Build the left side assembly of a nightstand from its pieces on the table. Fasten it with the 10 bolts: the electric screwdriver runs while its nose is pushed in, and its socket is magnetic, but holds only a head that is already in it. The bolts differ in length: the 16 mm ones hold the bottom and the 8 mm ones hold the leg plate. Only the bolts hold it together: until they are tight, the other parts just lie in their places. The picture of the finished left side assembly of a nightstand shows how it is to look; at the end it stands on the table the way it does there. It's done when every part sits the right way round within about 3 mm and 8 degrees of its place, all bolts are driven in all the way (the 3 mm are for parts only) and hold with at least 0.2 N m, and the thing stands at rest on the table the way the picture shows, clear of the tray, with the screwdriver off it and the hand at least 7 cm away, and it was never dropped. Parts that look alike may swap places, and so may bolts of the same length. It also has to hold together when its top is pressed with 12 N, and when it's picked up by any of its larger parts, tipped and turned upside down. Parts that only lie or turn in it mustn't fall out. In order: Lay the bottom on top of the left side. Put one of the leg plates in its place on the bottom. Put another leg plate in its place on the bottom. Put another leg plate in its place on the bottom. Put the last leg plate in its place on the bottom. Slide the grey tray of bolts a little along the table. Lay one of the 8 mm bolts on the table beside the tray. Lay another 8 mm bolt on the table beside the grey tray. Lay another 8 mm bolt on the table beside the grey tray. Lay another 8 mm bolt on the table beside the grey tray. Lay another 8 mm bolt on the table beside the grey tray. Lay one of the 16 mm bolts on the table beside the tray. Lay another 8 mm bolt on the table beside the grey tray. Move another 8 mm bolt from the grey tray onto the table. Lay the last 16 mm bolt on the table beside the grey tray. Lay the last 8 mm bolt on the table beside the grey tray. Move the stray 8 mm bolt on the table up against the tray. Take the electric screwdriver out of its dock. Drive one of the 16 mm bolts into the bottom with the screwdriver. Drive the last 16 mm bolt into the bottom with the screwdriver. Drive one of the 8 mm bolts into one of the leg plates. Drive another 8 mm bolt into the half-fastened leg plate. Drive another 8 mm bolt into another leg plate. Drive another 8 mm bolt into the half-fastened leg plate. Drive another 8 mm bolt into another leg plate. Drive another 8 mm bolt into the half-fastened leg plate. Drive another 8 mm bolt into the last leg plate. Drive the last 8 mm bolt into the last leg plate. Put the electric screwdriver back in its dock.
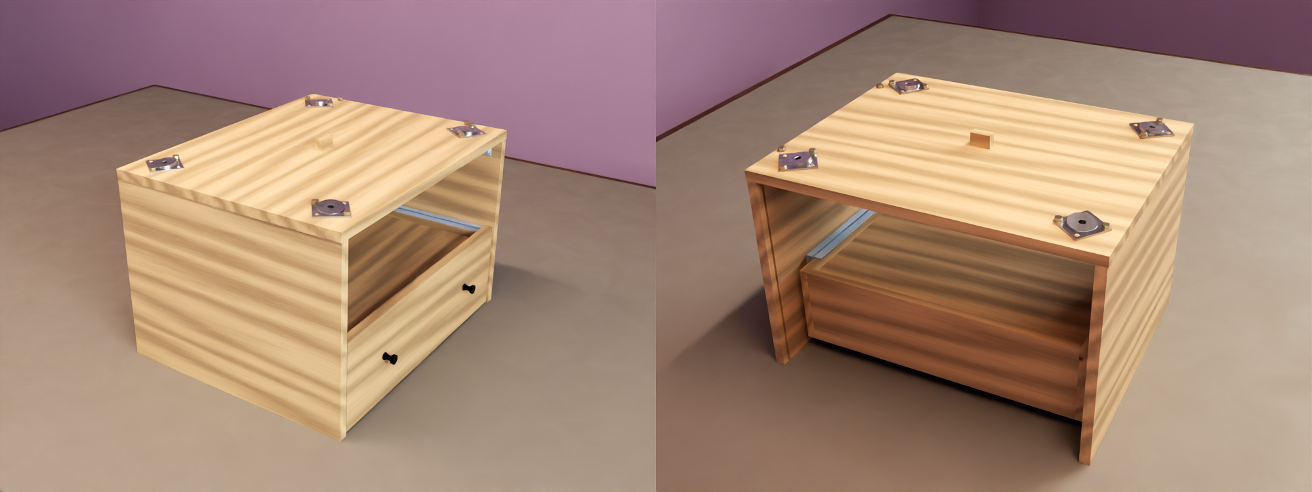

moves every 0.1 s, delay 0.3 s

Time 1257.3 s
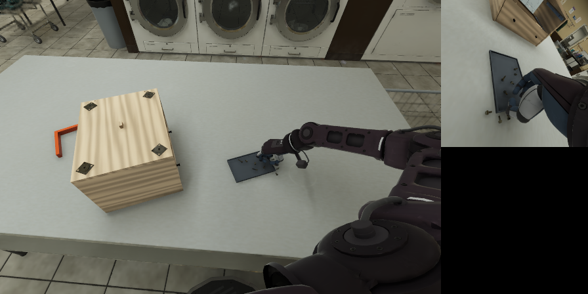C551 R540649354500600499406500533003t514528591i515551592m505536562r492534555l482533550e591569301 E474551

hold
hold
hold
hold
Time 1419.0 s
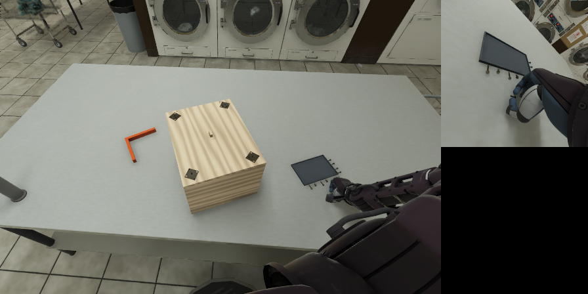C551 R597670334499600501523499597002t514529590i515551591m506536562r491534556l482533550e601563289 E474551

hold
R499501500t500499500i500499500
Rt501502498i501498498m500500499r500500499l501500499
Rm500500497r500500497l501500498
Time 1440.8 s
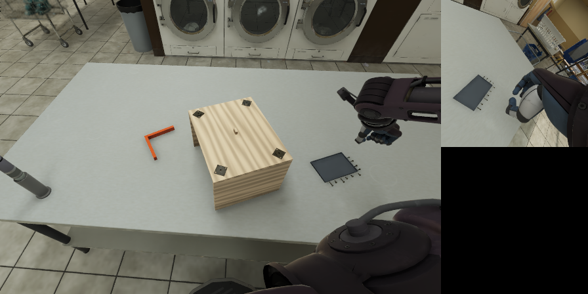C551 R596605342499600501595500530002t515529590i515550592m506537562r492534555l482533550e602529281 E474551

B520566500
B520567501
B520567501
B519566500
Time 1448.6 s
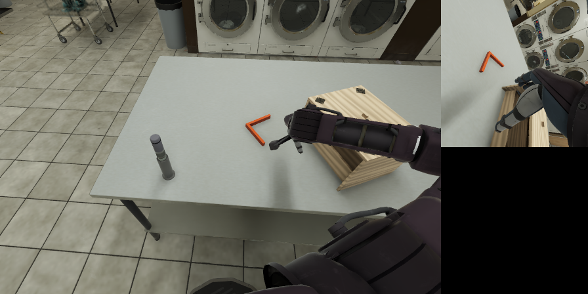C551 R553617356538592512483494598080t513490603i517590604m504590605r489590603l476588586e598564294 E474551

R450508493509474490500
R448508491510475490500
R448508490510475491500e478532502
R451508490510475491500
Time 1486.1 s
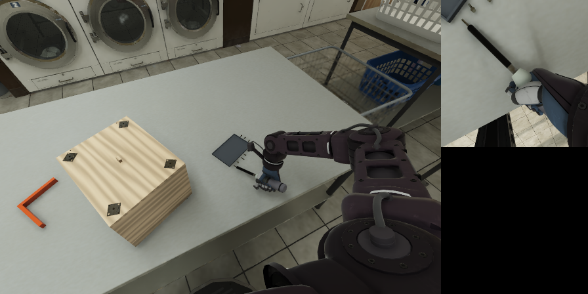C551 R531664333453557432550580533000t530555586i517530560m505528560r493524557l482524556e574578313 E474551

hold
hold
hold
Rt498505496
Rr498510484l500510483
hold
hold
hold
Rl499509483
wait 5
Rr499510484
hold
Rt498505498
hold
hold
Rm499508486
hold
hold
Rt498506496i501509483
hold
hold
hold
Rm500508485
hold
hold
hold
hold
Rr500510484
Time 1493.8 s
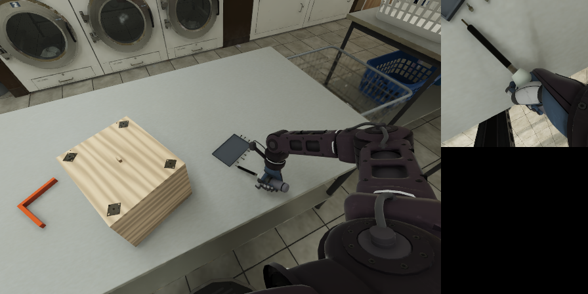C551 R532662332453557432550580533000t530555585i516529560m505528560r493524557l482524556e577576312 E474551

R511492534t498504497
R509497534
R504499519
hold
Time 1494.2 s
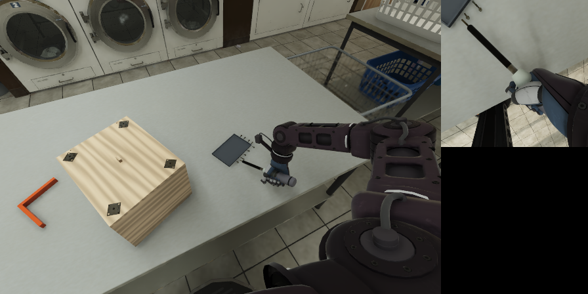C551 R537654335453557433550580533000t530555585i517529560m504528560r493524557l482524556e581571311 E474551

Rm500508486
hold
Rr500510485
hold
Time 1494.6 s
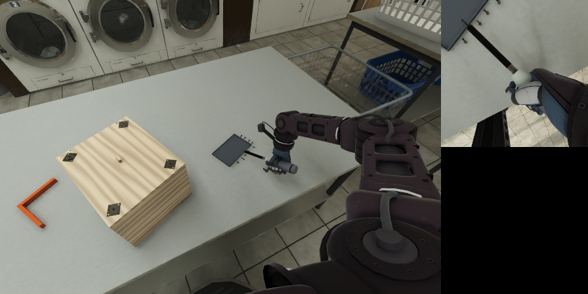C551 R539653344453556432550580533000t530555585i517529560m504528560r493524557l482524556e576573313 E474551

Rt498505498l499510485 B500506500
Rr499510485 B500519500
B501533500
B501545500
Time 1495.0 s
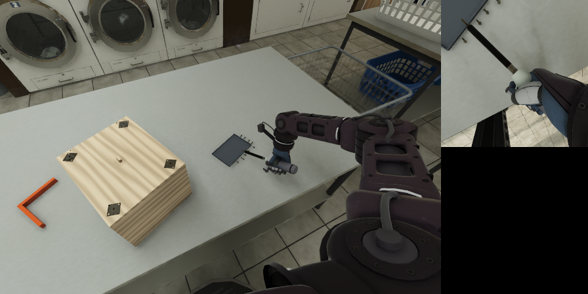C551 R539653344453557432550580533000t530555585i517529560m504528560r493524557l482524556e576573314 E474551

B501553501
B501558501
B501560500
Rm501508486 B501557500
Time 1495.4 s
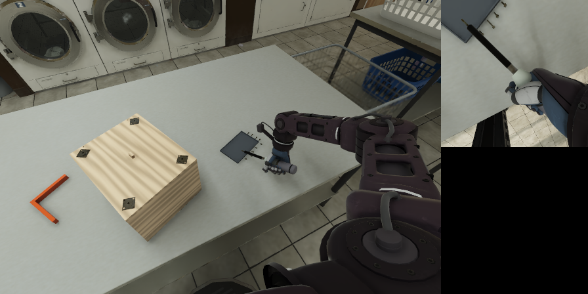C551 R538653343453557432550580533000t530555586i517529560m504528560r493524557l482524556e575573313 E474551

Rr498510485 B501551501
B501543501
B501531500
B500518500
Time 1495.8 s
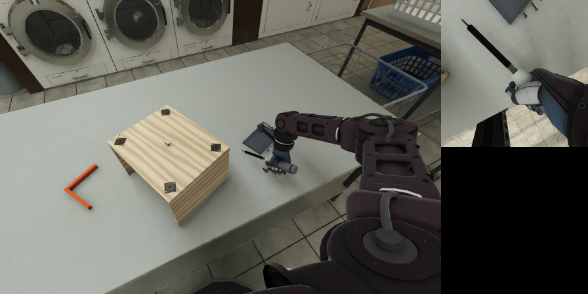C551 R539653344453557432550580533000t530555586i517529560m505528560r493524557l482524556e577573314 E474551

Rm500508487
Rt498506496
Rr499510485
hold
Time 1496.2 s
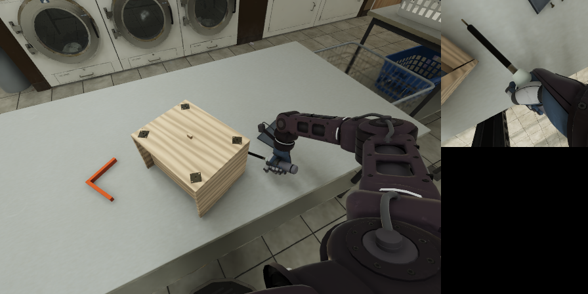C551 R540653344453557432550580533000t530555586i517529560m505528560r492524557l482524556e578573314 E474551

Rm499508487
hold
hold
hold
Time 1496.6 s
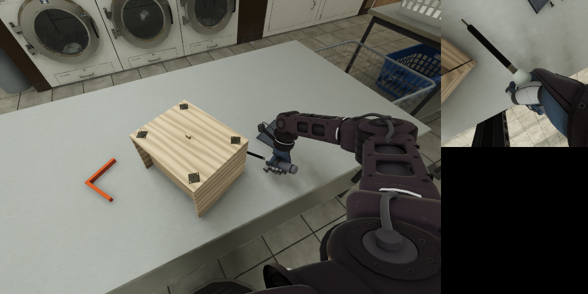C551 R539654344453557432550580533000t530555586i517529560m505528560r493524557l482524556e575573313 E474551

hold
hold
Rl498510485
hold
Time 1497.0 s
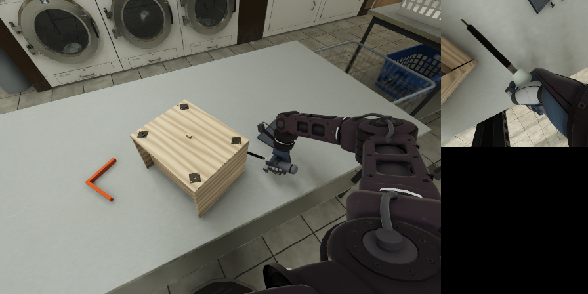C551 R539653344453557432550580533000t530555586i517529560m504528560r493524557l482524556e576573314 E474551

hold
hold
Rm500508486l499510485
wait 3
Rl499510485
hold
hold
Rm501509487
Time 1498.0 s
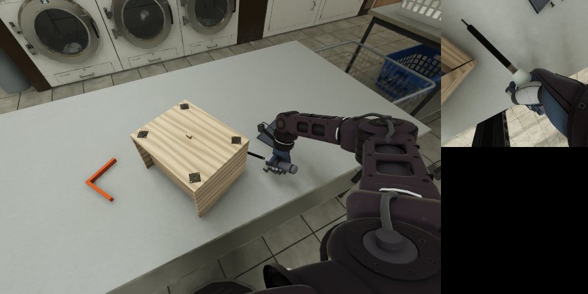C551 R539653344453557432550580533000t530555586i517529560m504528560r493524557l482524556e576573314 E474551

hold
Rl500510485
Ri501509483
hold
hold
Rm500508486
hold
Rm499508486
Rt498505497
Rl499510485
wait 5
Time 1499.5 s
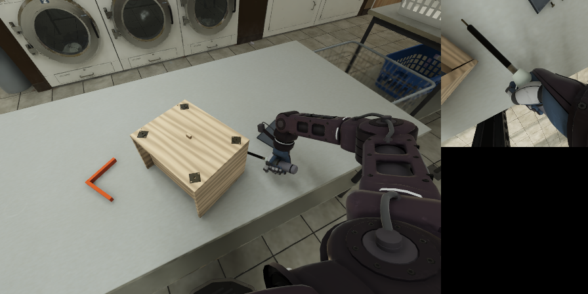C551 R539653344453557432550580533000t530555586i516529560m504528560r493524557l482524556e576573314 E474551

hold
hold
Rl499509485
hold
hold
Rm500508487
Ri502509484
hold
Rr500510485
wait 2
Rm501508486
hold
Rt499504497r499510485l499510484 B500502500
B501505499
B501507498
Rm500508487
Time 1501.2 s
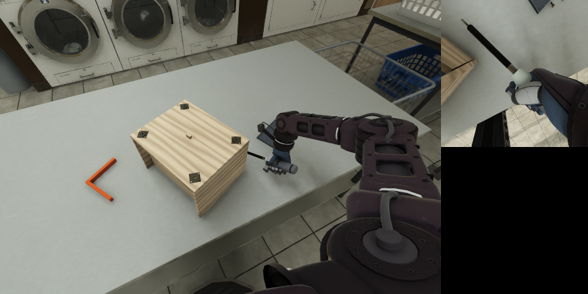C551 R539653344453557432550580533000t530555586i517530560m505528560r493524557l482524556e576573314 E474551

Rr498510486
hold
hold
Rm499508487r499510485
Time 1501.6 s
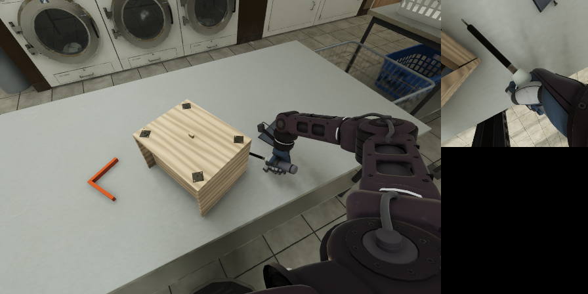C551 R539653344453557432550580533000t531555585i517529560m505528560r493524557l482524555e577573314 E474551

hold
hold
Rt498504498
hold
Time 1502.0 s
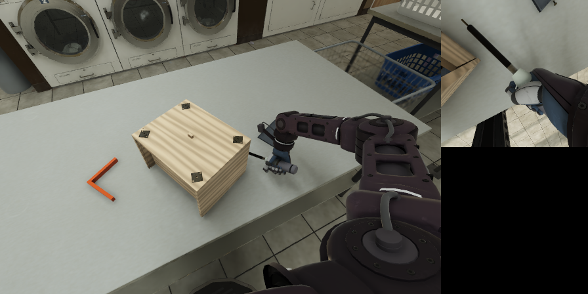C551 R539653344453557432550580533000t531555585i517529560m505528560r493525557l482524555e576573313 E474551

hold
hold
Ri501509483l500510484
hold
hold
hold
Rm500508486
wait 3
Rt498505498i502509483l499509484
hold
hold
Rm501509487
Rt498505496
hold
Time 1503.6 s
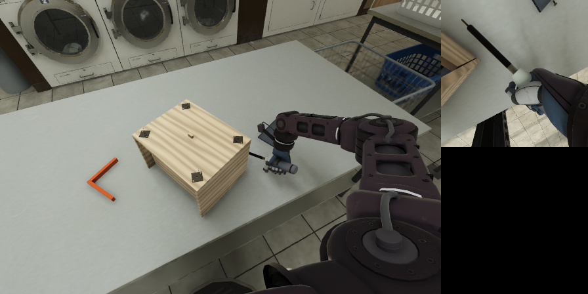C551 R539653344453557432550580533000t530555585i517529560m505528560r493525557l482524555e576573314 E474551

hold
Rt498505497
hold
Rm500508486
Rr499510484
hold
Rm499508487
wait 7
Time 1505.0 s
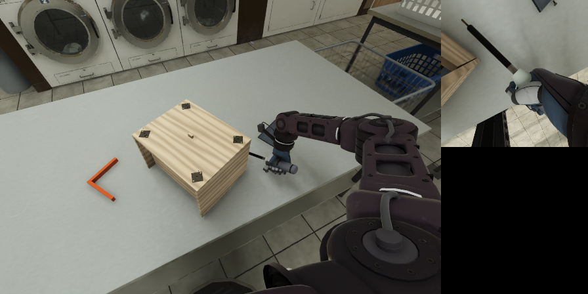C551 R539653344453557432550580533000t530555585i517529560m504528560r493524557l482524555e576573314 E474551

hold
hold
Rm500508486l500510484
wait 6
Rm501509487
hold
hold
Rl499510485
hold
Rm500508487
hold
hold
Rm499508486
hold
hold
hold
hold
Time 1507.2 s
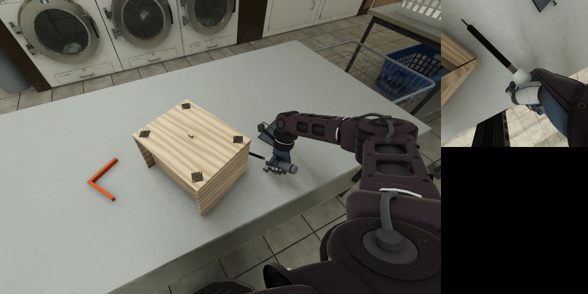C551 R539653344453557432550580533000t530555585i517529560m504528560r493524557l482524556e576573314 E474551

hold
hold
hold
hold
hold
Rl499509484
Rm500508487
hold
hold
hold
Ri501509484r499510485
hold
hold
hold
Rm501508487
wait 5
Rm500508487
hold
hold
Ri502509483
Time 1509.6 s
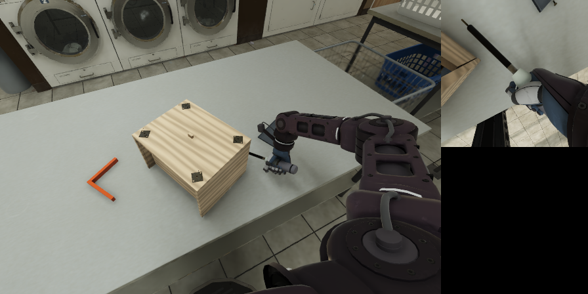C551 R539653344453557432550580533000t530555585i516529560m504528560r493524557l482524555e576573314 E474551

hold
Rm499508487
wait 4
Rl500510484
Rt499505497
hold
hold
Rm500508486
hold
hold
hold
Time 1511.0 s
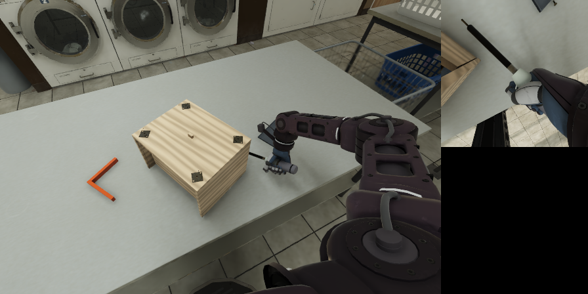C551 R539653344453557432550580533000t531555585i517529560m504528560r493524557l483524555e576573314 E474551

hold
hold
Ri502509484
Rm501509487l499510485
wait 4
Rm500508487
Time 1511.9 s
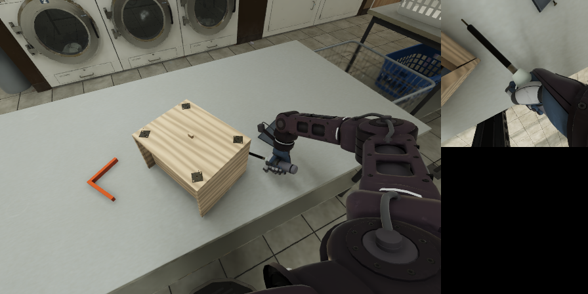C551 R539653344453557432550580533000t531555585i517529560m505528560r493524557l482524556e576573314 E474551

Rt498505497
hold
Rm499508486
Ri501509484
hold
hold
Rt497505498r498510484
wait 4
Rt498505496
hold
Rm500508487r499510485
hold
hold
hold
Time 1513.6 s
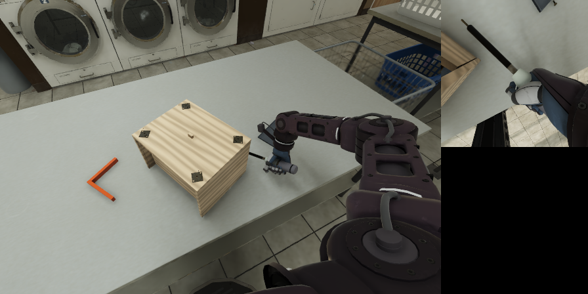C551 R539653344453557432550580533000t530555585i516529560m504528560r492524557l482524556e576573314 E474551

Rl499509484
Ri502509483m501508487
hold
Rr500510485
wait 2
Rt499504498
hold
Rm500508487
hold
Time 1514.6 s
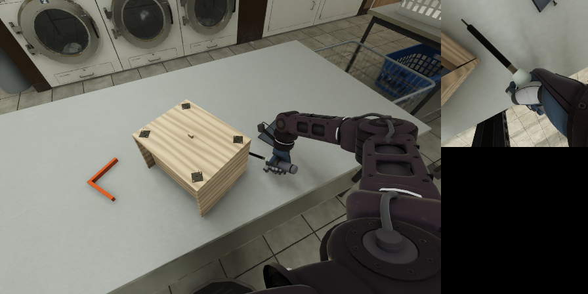C551 R539653344453557432550580533000t530555586i517529560m505528560r493524557l482524555e576573314 E474551

Rr499510485
Rm499508487
hold
Rt498505497r498510484
hold
R500498500501500500500
R500484508510496500500
R500466518521491500500l500510484
R499455524527489500500
R499454525529488501500i502509484r499510485
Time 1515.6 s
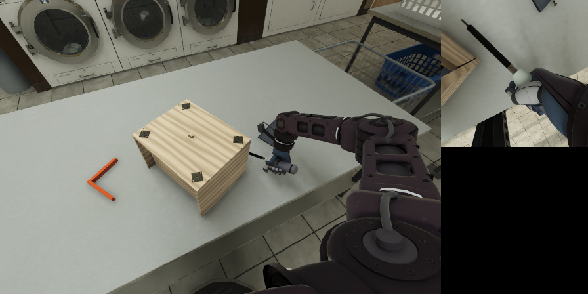C551 R539653344453557432550580533000t530555586i517529560m504528560r492524557l482524555e576573314 E474551

R498456523528487501500
R496458520526486502500
R491460517520481504500m500508487
R488462513514476505500
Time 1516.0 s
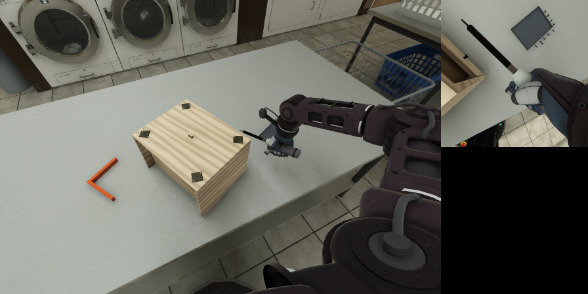C551 R539638354461577450542563565000t530555586i517529560m504528560r492524557l482524555e585563309 E474551

R485462511511472505500
R485462509510471505500
R484462508510472505500
R484463508510472505500
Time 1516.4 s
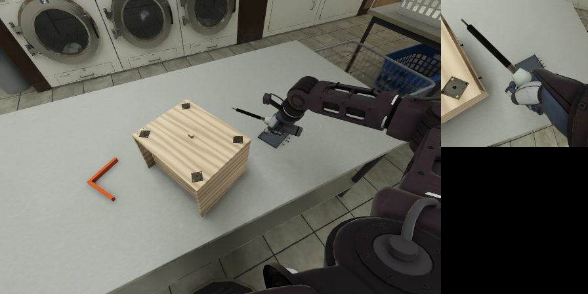C551 R536622362468588465517541589000t530555586i517529560m504528560r492524557l483524555e590558306 E474551

R483466508510471505500
R482469509510472505500m501508487
R481476511514475505500
R482482514520479505500
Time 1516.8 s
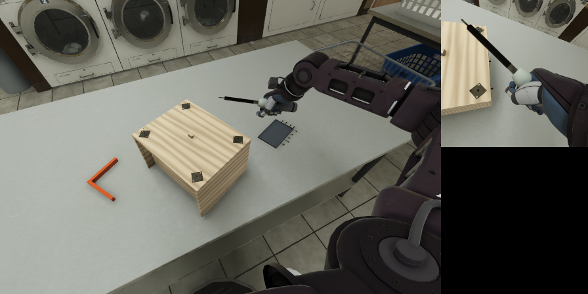C551 R530606365476591467476527593000t530555586i517529560m504528560r492524557l483524555e590555306 E474551

R482490516524481505500e498500502
R481494517525482505500l499510485
R481496518525483505500
R481498519525483505500
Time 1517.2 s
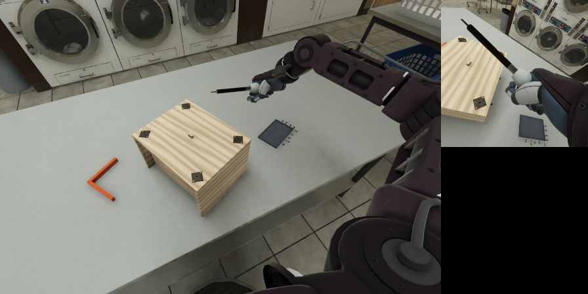C551 R523596371481596478442506581000t530555586i517529560m505528560r492524557l483524555e587556309 E474551

R481498519525483505500m500508487
R481497519525482506500i501509484
R481498519526482506500r500510485
R482499519526483505500m499509487
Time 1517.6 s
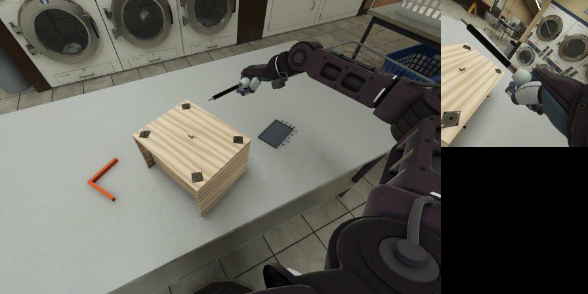C551 R515595380475597507423476559000t530555586i517529560m505528560r492524557l482524556e585558311 E474551

R482499520526483505500
R481499521525482504500r499510485
R479499517525482504500l499509484
R476498510525484504500
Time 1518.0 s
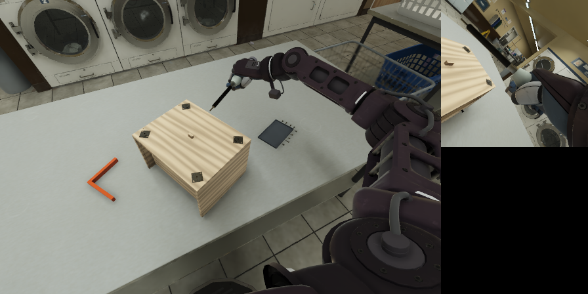C551 R507595389462586533415453525000t530555586i516529560m505528560r493524557l482524556e578566314 E474551

R470495499523487501500i502509484
R464493489521492496500e490505503
R459491482521495494500
R457490477520495495500
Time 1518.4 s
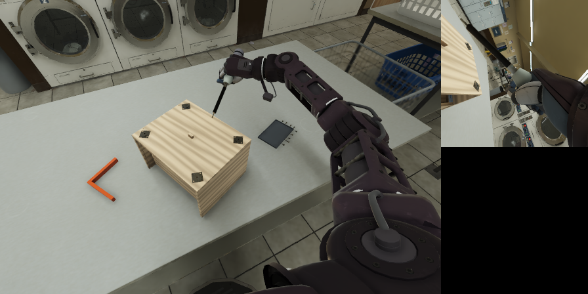C551 R498594397446568549418446485000t530555586i516529560m504528560r493524557l482524555e564576319 E474551

R456490475520495495500e496503500
R456490475520495495500
R456489474520494495500
R455489473520494495500
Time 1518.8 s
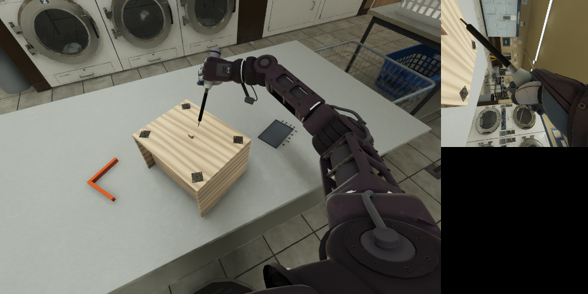C551 R482591392444554562417459461000t530555586i516529560m504528560r493524557l482524555e560579320 E474551

R456488474519495495500r498510486e486494508
R456488475519495495500
R456488475520495494500
R455489474520494494500e478488510
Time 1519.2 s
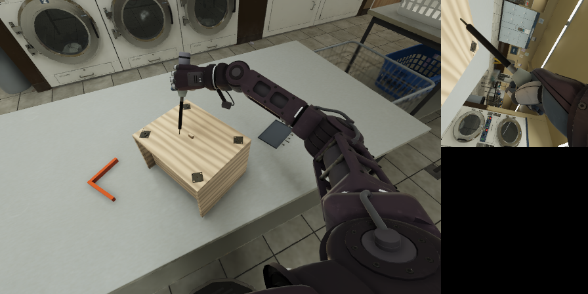C551 R463587383442538572419479446000t530555586i516529560m504528560r493524557l482524555e556580321 E474551

R457490475519494495500m500508487r499510486
R461493478518495495500
R473501484513497496500
R486510491
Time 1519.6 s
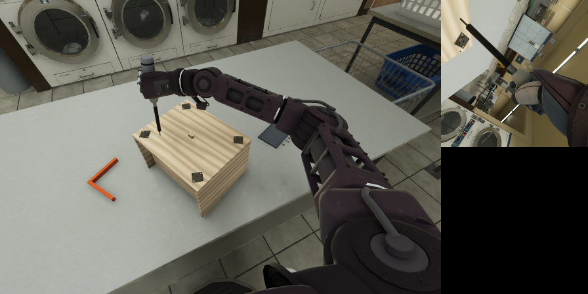C551 R445582373439521576423503437000t530555586i516529560m504528560r492524557l482524555e548575325 E474551

R496510496
R499504498
R500500498
hold
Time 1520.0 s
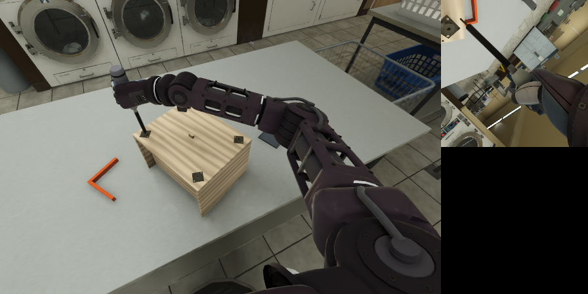C551 R433582367436510576426518435000t530555586i516529560m504528560r492524557l482524555e540576326 E474551

hold
hold
Rt497504497m501509487
hold
